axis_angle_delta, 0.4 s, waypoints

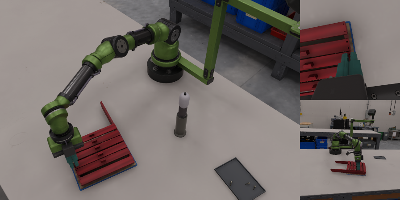R 593 180 68, 3 14 -99, 97 -25 0, 5. Camera 744 731 910, -45 -51 -73, -75 67 0

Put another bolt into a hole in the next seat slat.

position: -0.2 0.0 -0.3; rotation: -0.29 0.82 -0.49 0.1; gripper: 0.0
